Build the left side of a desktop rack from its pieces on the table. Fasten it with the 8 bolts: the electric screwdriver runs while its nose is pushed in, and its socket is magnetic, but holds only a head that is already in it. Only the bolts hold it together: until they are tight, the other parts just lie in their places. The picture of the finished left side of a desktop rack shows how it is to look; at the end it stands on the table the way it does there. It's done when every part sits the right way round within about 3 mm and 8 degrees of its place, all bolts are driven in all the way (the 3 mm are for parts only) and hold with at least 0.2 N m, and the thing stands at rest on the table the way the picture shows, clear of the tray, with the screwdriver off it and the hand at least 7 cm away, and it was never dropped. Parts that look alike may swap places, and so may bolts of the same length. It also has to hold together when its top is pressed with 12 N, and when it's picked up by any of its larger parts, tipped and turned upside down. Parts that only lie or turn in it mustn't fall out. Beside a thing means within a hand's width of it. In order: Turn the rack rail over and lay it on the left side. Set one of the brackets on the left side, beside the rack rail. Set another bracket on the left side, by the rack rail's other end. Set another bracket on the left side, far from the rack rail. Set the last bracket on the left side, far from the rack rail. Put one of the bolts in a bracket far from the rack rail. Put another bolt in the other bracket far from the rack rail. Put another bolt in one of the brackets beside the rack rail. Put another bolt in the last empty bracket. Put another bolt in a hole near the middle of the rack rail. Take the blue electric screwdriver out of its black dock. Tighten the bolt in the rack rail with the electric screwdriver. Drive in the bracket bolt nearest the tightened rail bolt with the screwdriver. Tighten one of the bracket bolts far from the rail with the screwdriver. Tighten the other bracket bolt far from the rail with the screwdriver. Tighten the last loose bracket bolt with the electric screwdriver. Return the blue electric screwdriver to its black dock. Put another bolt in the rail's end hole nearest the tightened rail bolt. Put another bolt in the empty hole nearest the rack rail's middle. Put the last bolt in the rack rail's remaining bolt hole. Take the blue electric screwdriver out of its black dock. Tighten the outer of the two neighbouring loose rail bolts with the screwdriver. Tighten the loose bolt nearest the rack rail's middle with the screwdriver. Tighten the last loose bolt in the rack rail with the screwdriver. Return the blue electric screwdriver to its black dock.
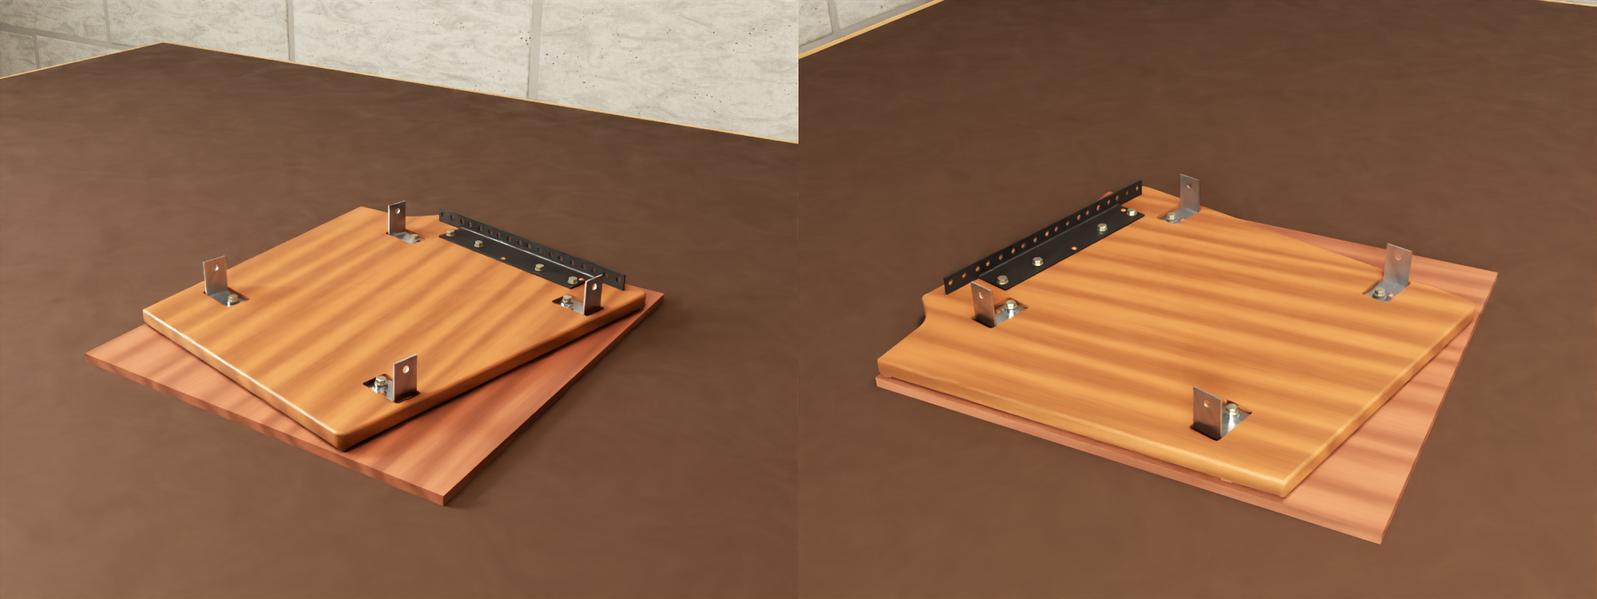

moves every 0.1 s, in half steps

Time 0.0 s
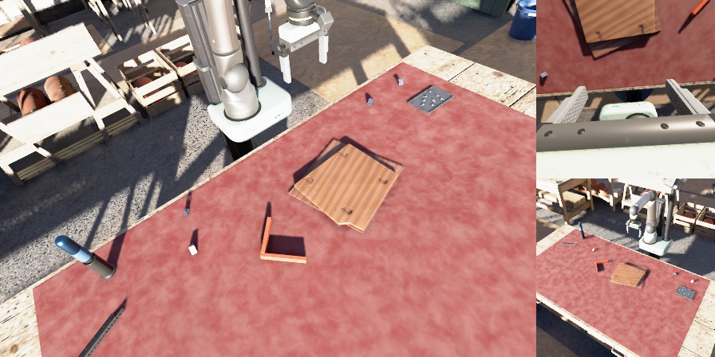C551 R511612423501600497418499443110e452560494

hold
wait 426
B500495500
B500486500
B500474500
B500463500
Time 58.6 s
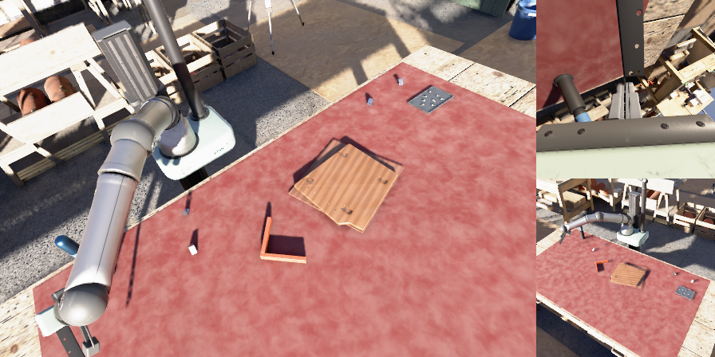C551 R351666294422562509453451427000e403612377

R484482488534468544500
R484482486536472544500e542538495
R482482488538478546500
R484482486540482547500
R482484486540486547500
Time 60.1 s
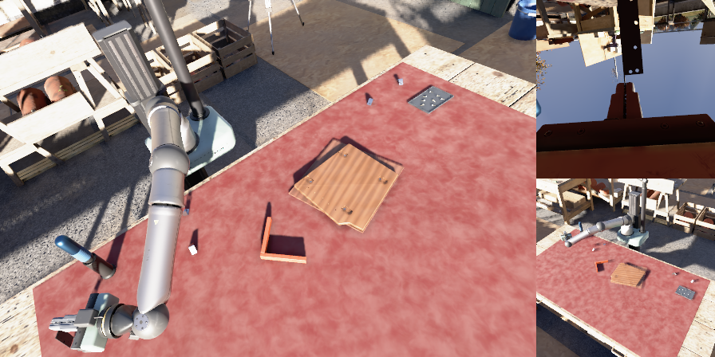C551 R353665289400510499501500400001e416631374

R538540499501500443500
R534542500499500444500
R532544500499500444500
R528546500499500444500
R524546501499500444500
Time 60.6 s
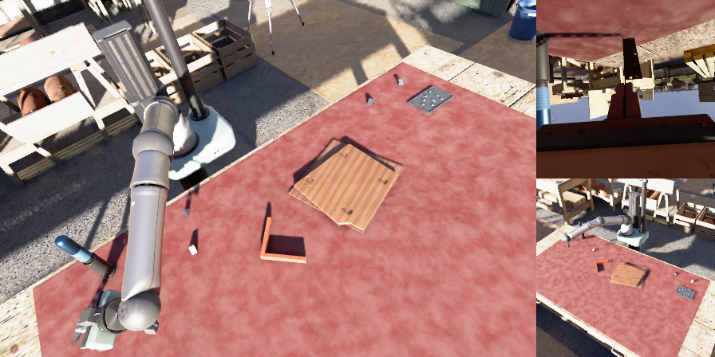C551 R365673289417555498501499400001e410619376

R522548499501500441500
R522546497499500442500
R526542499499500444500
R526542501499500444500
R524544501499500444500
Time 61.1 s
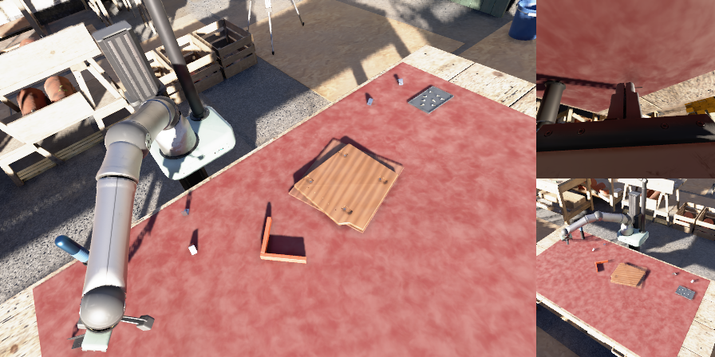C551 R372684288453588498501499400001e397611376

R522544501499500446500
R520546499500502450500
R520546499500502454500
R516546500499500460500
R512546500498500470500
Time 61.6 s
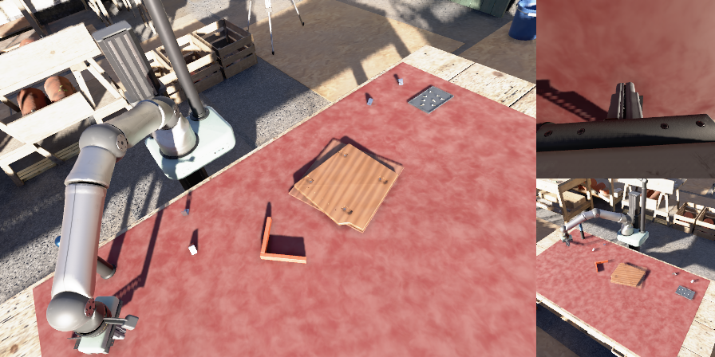C551 R378696288493600498500498400001e382611375

R508538501499500480500
R506530501
R504518500499500494500
R502512500
R500506500
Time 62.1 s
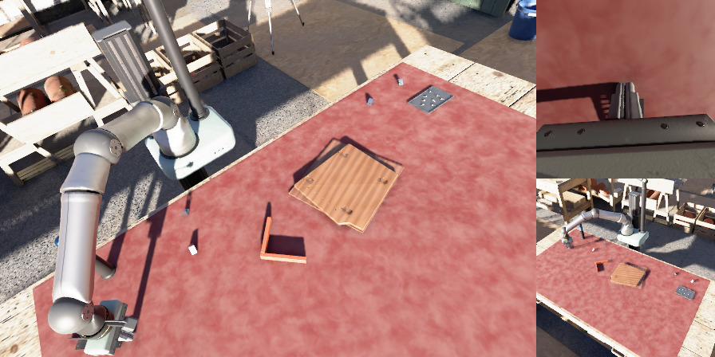C551 R379703289502600498500498400000e379613374

hold
hold
hold
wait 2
R500502500500500498520
hold
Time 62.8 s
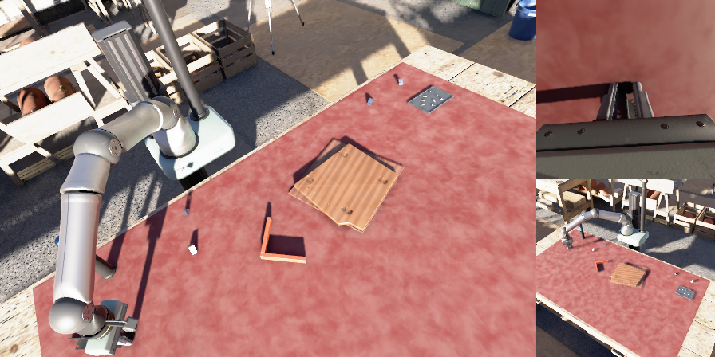C551 R379703289503600498500498400020e379613374

hold
hold
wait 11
R500492500
R500476498
R492460497500500500505
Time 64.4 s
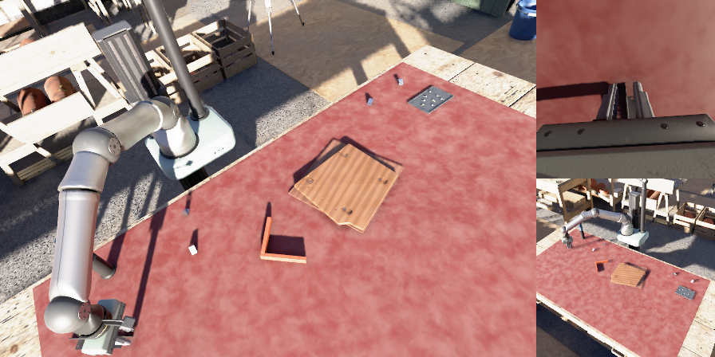C551 R379700288503600498500498400022e379612374

R472448500
R450450500
R428470501
R419492500500500500505
R430506501
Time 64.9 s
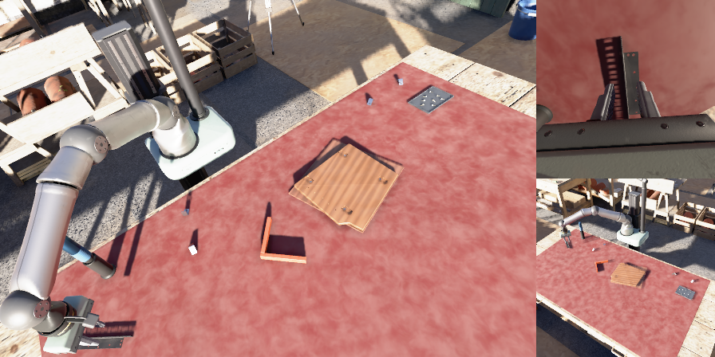C551 R362691288503600497500497400030e371610376

R452514500
R478518501
R494516501
R500512500
R500508500
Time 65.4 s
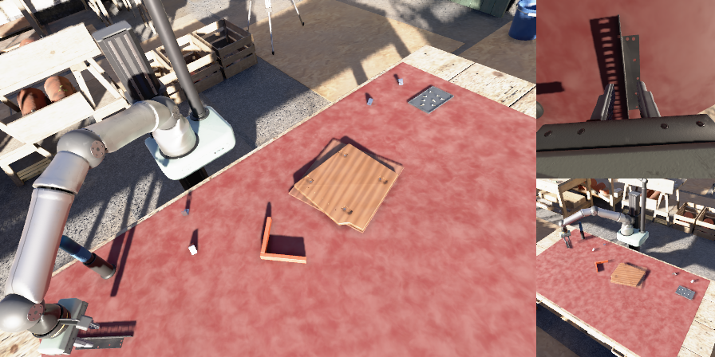C551 R358695288503600498500498400030e368613375

R502504500
hold
hold
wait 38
R500500500500500500486
R498510502
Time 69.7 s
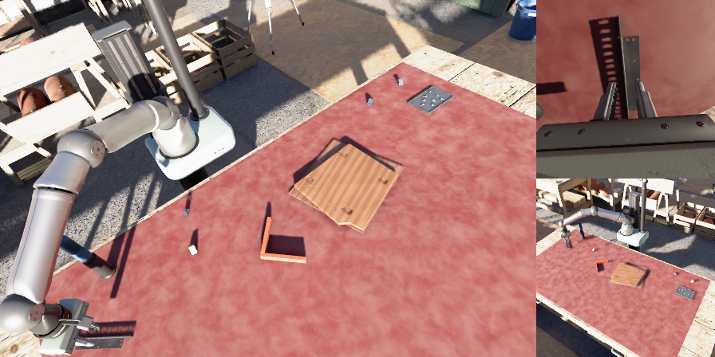C551 R358696288503600497500497400016e368613375

R498524502500502500489
R498530502
R500526500
R500518500
R500512500
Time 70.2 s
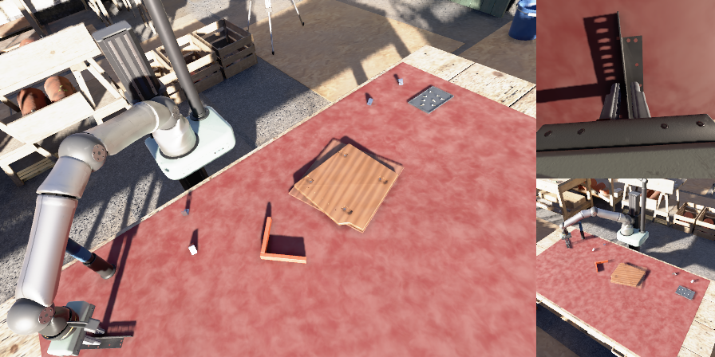C551 R358702289503600498499498400014e368615374

R500506500
R500504500
R500502500500500500486
hold
hold
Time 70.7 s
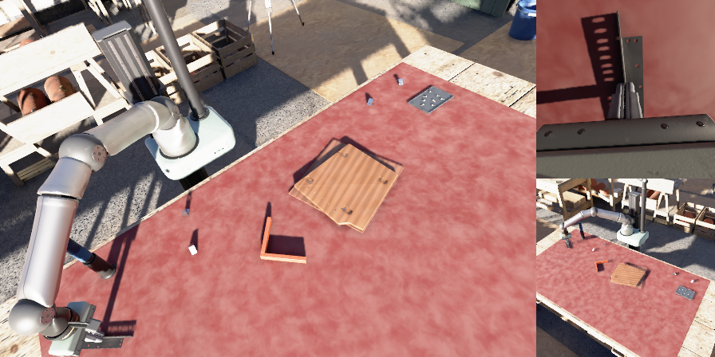C551 R357703289503600498499498400000e368615374

hold
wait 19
R502494500
R502478500
R504458503500498500500
R511432511500494500500
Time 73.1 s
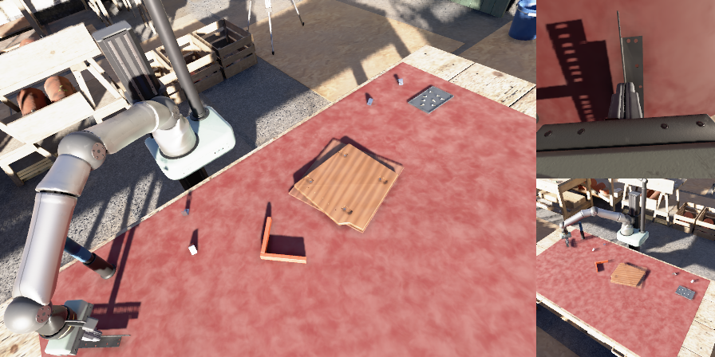C551 R358698289503600498500498400000e368613375

R527424519500488500500
R550442530502480500500
R569470540502470500500
R580488544500466500500
R585496548500466500500
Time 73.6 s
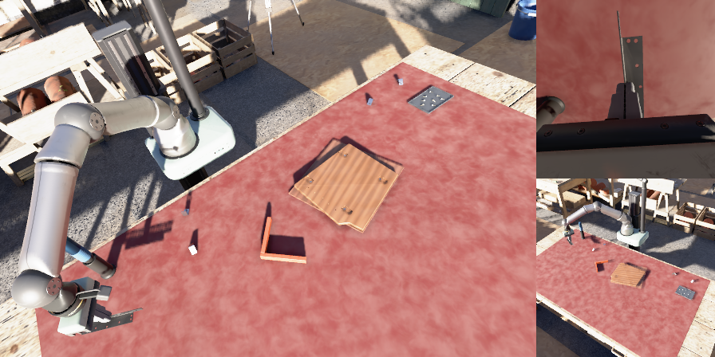C551 R373686298503600498521498402000e374597384

R586498546500464500500
R586498544500464500500
R582498546500466500500
R583498548502466500500
R583498548502464500500
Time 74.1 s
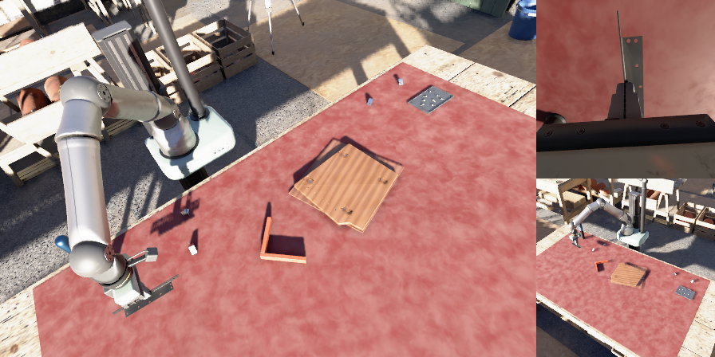C551 R396685312503600500553498415000e381587392

R585500548500464500500
R583500548500466500500
R580502546500466500500
R582504546500464500500
R585504550502464500500
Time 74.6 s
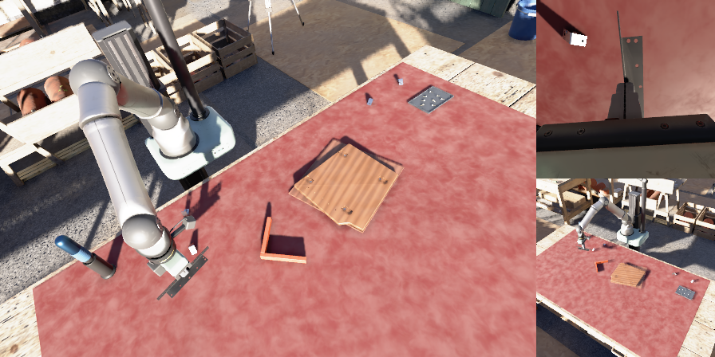C551 R418686326503600501578498438000e388582398

R585504550502466500500
R583502548500466500500
R584496546500466498500
R584492544500466498500e532494514
R580496544500464500500
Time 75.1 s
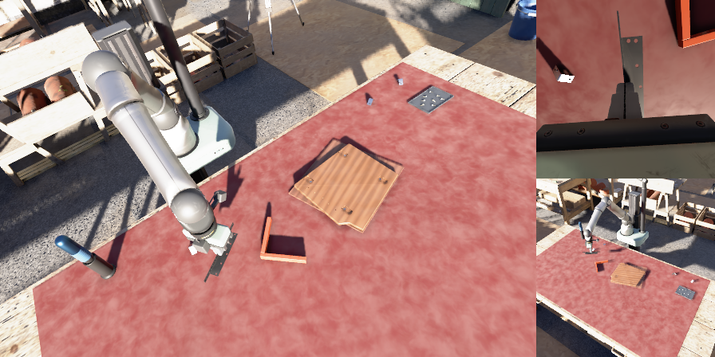C551 R441686339503600502594498467000e396580402

R579500549500464500500
R579502549500466500500
R583500548500466500500
R585502548502466500500
R585504550502464500500
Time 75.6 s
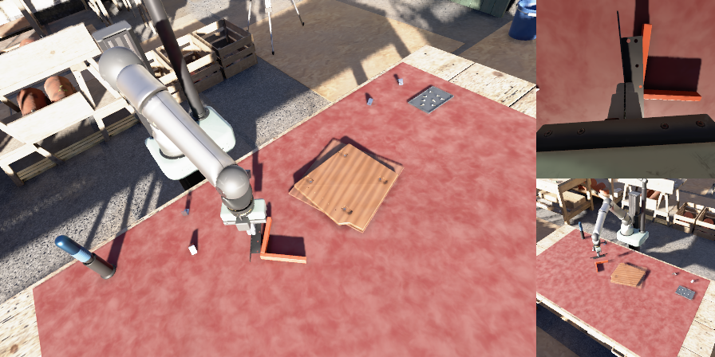C551 R463686353502600503600498500000e405581403

R585502550500464498500
R583498548500466498500
R580498546500466500500
R580500546500466500500
R580502546500464500500
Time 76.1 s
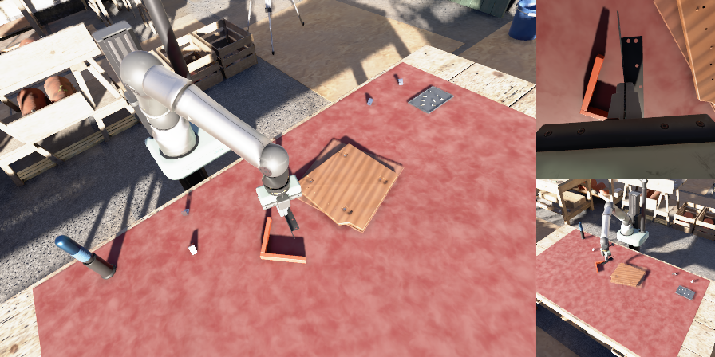C551 R485686366501600503594498533000e416585403

R581504548500464500500
R585504548500466498500
R576510543500470498500
R552528530500478500500
R528542517500488500500
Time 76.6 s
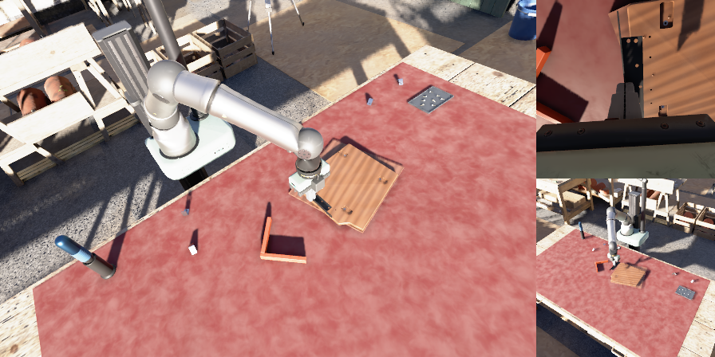C551 R505690377500600503580498560000e428593403

R511536507
R502524502
R498512498
R498506498
R500502498
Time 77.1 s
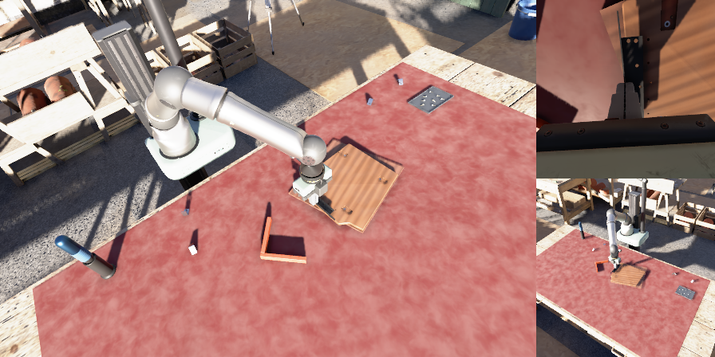C551 R506696378500600503579498561000e430596402

hold
R500500500
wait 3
R500500500500498500500
hold
hold
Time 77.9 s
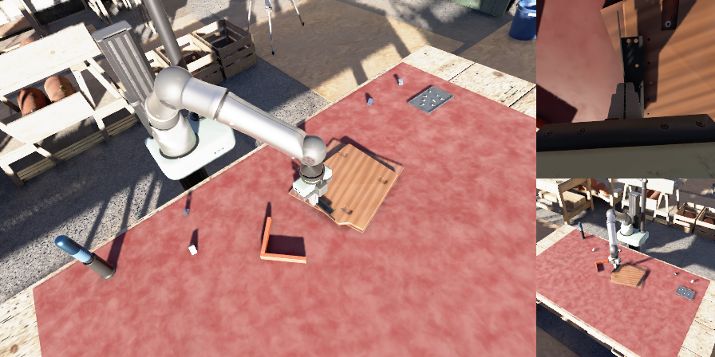C551 R506696378500600503579498562000e430596402

hold
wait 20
R509502505
R518504512
R518506514
R511504511
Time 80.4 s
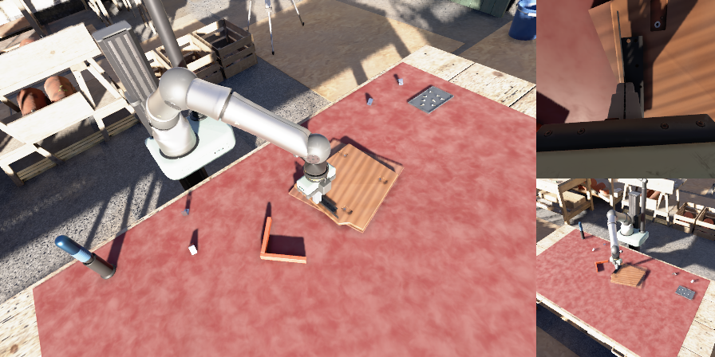C551 R509697380500600503579498562000e432597402

R507504505
R502504502
R500506500
R500506500
R500504500
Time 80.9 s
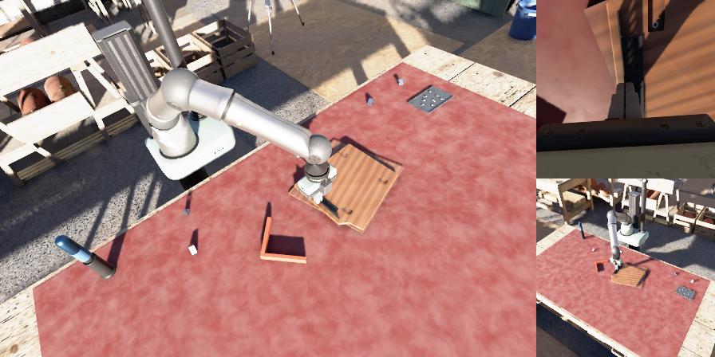C551 R510698380500600503579498562000e433598402

R500504500
hold
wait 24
R502502502500500500514
R502502502500500500509
hold
